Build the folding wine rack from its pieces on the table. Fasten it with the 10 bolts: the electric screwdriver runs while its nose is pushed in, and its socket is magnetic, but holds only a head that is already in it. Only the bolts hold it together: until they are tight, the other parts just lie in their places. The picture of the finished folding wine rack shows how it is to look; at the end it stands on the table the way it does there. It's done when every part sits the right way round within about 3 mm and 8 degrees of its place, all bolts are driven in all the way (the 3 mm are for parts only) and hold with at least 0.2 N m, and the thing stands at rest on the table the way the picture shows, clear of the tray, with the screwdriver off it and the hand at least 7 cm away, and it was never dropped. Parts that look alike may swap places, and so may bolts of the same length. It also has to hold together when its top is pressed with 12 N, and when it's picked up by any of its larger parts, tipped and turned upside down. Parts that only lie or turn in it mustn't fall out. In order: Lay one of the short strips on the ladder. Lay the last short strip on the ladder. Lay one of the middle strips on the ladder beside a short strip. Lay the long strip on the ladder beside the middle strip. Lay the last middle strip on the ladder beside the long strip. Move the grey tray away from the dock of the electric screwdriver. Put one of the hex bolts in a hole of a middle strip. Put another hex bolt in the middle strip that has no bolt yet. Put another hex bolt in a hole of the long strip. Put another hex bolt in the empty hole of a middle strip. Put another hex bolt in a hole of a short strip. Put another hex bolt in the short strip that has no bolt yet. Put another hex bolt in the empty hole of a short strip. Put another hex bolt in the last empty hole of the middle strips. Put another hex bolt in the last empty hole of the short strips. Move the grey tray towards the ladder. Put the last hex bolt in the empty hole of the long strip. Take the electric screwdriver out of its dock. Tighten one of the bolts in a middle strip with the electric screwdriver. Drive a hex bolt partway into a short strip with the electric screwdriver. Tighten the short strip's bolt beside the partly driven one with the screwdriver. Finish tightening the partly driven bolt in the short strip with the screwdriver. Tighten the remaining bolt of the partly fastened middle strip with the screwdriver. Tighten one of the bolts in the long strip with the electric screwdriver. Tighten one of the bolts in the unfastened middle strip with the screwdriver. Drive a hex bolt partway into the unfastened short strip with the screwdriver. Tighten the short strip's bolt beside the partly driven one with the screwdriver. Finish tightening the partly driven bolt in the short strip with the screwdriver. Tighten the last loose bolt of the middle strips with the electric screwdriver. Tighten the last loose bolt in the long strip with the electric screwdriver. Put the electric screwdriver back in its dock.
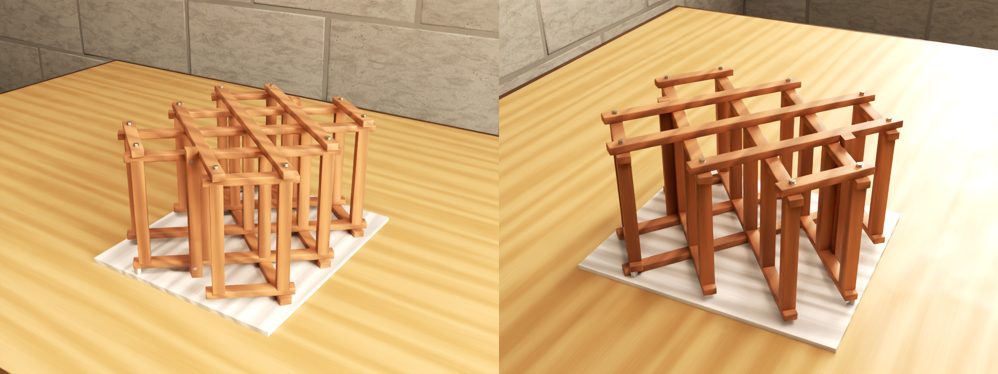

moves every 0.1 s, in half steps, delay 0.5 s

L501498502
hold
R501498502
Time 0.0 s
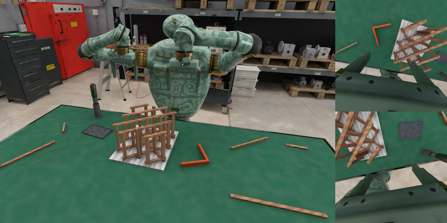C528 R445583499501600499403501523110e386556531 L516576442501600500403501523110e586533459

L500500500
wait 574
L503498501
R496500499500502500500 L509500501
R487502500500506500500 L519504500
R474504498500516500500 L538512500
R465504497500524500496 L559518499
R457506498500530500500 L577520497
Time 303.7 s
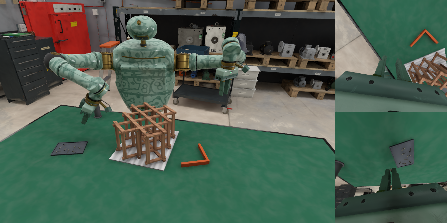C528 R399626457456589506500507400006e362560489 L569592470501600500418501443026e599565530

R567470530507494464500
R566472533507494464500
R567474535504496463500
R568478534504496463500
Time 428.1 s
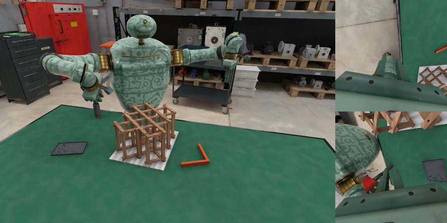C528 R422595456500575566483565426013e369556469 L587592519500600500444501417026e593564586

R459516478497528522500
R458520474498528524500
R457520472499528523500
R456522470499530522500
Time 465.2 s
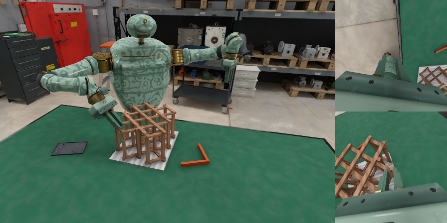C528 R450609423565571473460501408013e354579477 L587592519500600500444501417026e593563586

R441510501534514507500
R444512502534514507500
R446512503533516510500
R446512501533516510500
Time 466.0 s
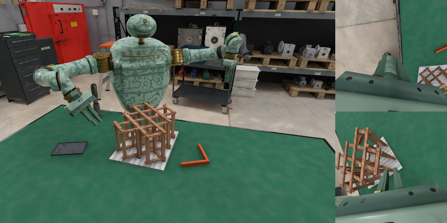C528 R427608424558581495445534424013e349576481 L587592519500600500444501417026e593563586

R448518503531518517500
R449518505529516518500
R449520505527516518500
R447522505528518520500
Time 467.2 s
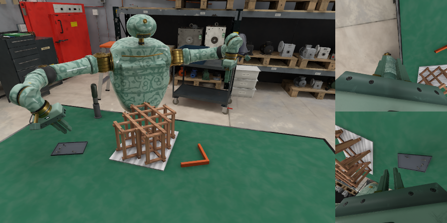C528 R392620426534588534411542481013e354573477 L587592519501600500444501417026e593563586

R448542515520514527500
R448550520519514525500
R457558523516512522500
R467568526510508518500
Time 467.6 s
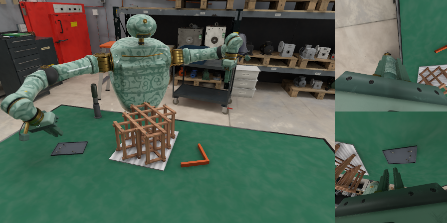C528 R381626428523585546404527499013e357573474 L587592519501600500444501417026e593563586

R481564525506504511500
R493552523
R500536519
R502522512
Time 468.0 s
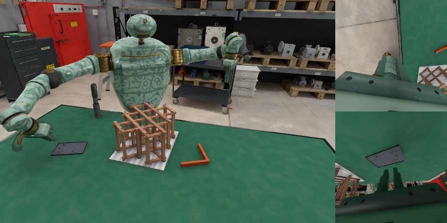C528 R370636431514581557401508513013e362576471 L587592519500600500444501417026e593563586

R500508506
hold
hold
hold
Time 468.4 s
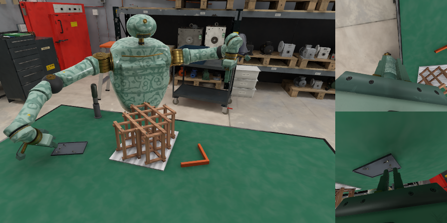C528 R366649436510579560401501516013e362583472 L587592519500600500444501417026e593563586

hold
hold
hold
hold
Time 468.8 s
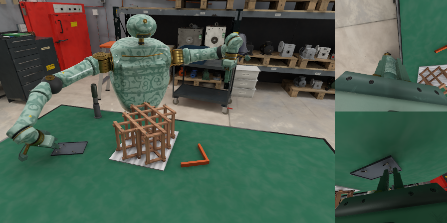C528 R367651437510580560401501516013e360584473 L587592519500600500444501417026e593563586

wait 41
R501500502
R502500506
R504500511500498500500
R504502518500496500500
R505506520500494500500
R504508518500494500500
R503510514e489496506
R501510508500498500500
R501508504
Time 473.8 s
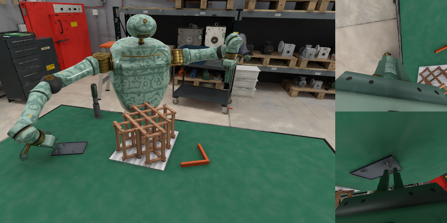C528 R367651439509580560401501515013e358584475 L587592519500600500444501417026e593563586

R501508502
R499508503
R498506501
R500504500
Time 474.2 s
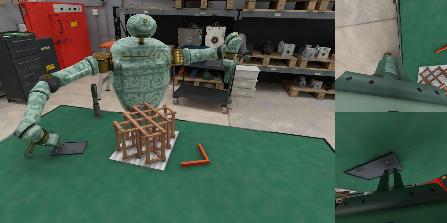C528 R368653442507580560401501512013e356583476 L587592519500600500444500417026e593564586

hold
hold
R500502500500500500487
hold
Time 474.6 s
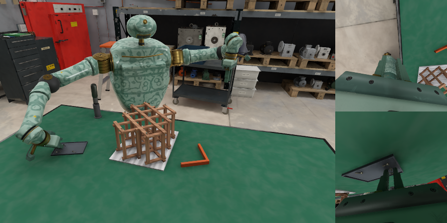C528 R368655443507580560401501511013e356584476 L587592519500600500444500417026e593564586

hold
hold
hold
hold
hold
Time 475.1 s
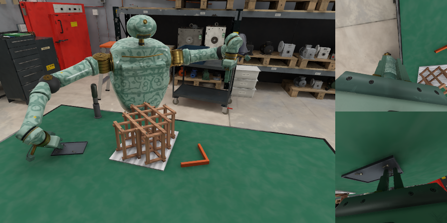C528 R368656442507580560401501511006e356584476 L587592519500600500444501417026e593564586

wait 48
R500496500
R500486500
R502466499
R504444501499500498500
R511424502499498496500
R528414507499494490500
R544414512499488484500
R558418514497484478500
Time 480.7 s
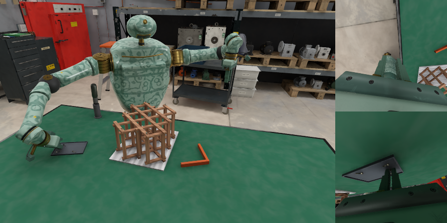C528 R368654442507580560401501511006e355583476 L587592519500600500444501417026e593564586

R566428514494482477500
R575436510493482473500
R578448512493480473500
R577456514490480472500
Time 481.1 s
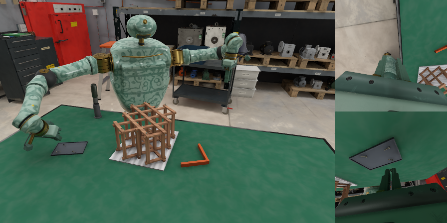C528 R372637443509580559400506508006e351575479 L587592519501600500444501417026e593564586

R577462516490480472500
R575466515490480472500
R574470513488478472500
R573472511487478473500
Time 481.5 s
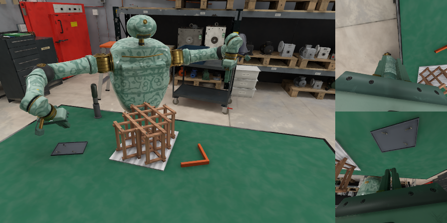C528 R385624445515581557402521496006e349572480 L587592519500600500444501417026e593564586

R573472511487480473500
R570476514487480473500
R571480516486480471500e510500492
R573482516485480474500
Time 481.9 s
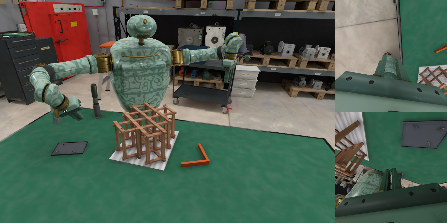C528 R401616448522581554410538479006e350572480 L587592519501600500444501417026e593564586

R572482514485480474500
R573484516483478474500
R573484516483478474500
R573484516481480475500
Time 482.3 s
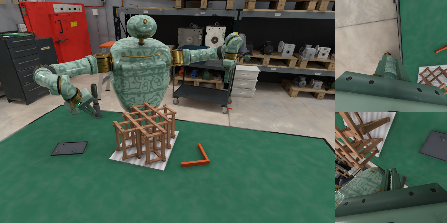C528 R416610451530582550424551461006e353573477 L587592519501600500444501417026e593564586

R575484515481480475500
R576482512482480477500
R575484510480480477500
R575488510480480477500
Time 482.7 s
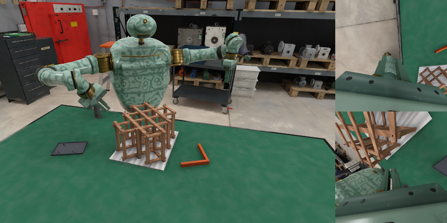C528 R432606454538581545442559443006e356573474 L587592519501600500444501417026e593564586

R575490510477480476500
R573490509478480478500
R571490510478480478500
R572492512478480478500
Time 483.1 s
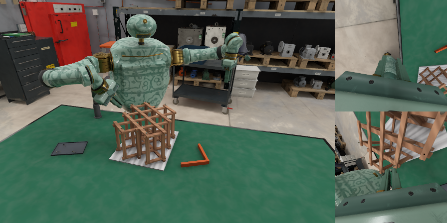C528 R448603457545580541462558428006e363575470 L587592519501600500444501417026e593564586

R577494514476480479500
R577492516475482481500
R575492515475482481500
R572494514475482481500e544500487
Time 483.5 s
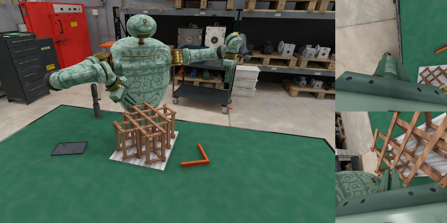C528 R464601459551578536483550415006e371577466 L587592519501600500444501417026e593564586

R570500514475482481500
R569506517475482481500
R569510517475484483500
R565512512477486487500
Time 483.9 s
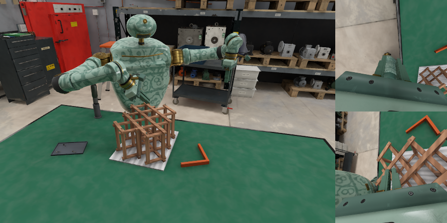C528 R482599463558575530505533406006e384579462 L587592519501600500444501417026e593564586

R556518509482490489500
R538528506487494492500
R518530504
R504524501
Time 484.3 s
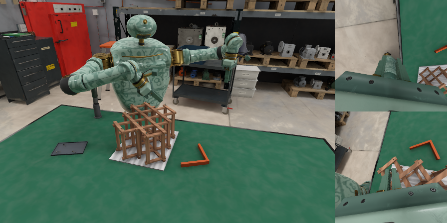C528 R495599465564573526520517403006e391580460 L587592519500600500444501417026e593564586

R500514500
hold
hold
R498500501
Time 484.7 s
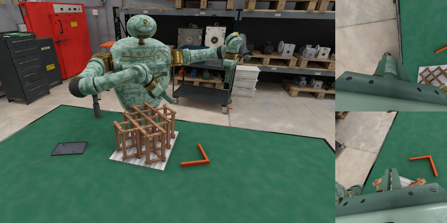C528 R507603468568571521529501404006e400582459 L587592519500600500444501417026e593564586

hold
hold
hold
hold
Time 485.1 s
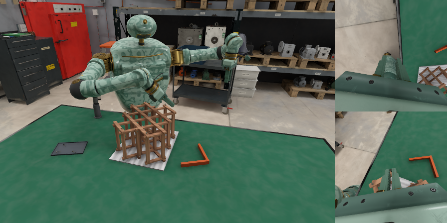C528 R508607468568570521529500404006e400584460 L587592519500600500444501417026e593564586

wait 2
R500502500
R500506500
R501508502
R501510502
R501510502
R500508500
R500506500
R499506503
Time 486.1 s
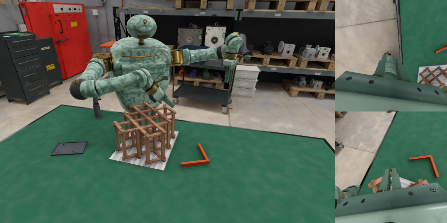C528 R508608467568570521529501404006e400585460 L587592519500600500444501417026e593564586

R499506503
R498506501
R500506500
hold
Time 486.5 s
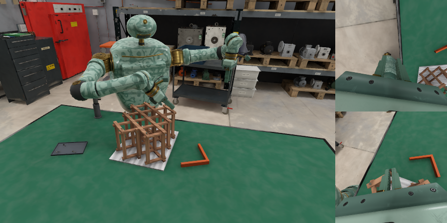C528 R508610467568570521529501404006e400586460 L587592519500600500444501417026e593564586

R499502503
hold
R500500500
hold
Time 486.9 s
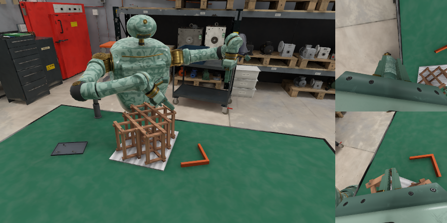C528 R508612468568570521529501404006e400587460 L587592519500600500444501417026e593564586

hold
R501498502
hold
R497500503
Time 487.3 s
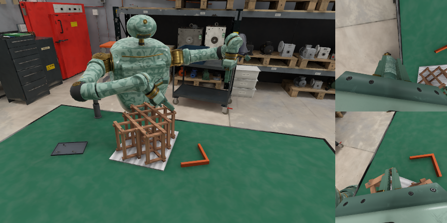C528 R508612468568570521529501404006e399587460 L587592519500600500444501417026e593564586

hold
R496500499
R497500499
R500500500
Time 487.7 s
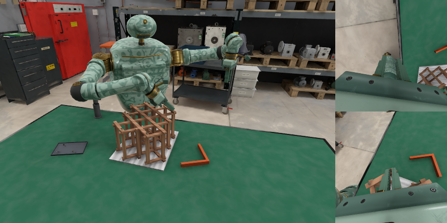C528 R508612468568570521529501404006e400587460 L587592519500600500444501417026e593564586

R501500502
R501500502
hold
R500500500
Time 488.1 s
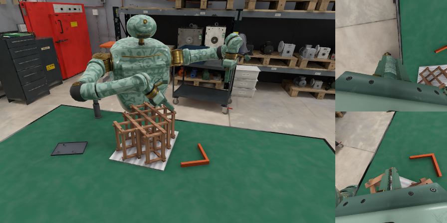C528 R507612468568570521529501404006e399588460 L587592519500600500444501417026e593564586

hold
hold
hold
R499498503500498500515
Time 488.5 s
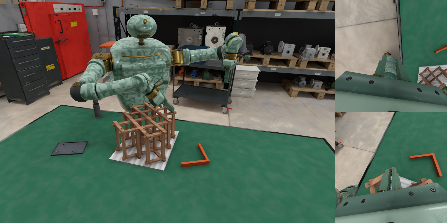C528 R508613468568570521529501404006e399588460 L587592519500600500444501417026e593564586

R499498503500498500507
R500498500
hold
hold
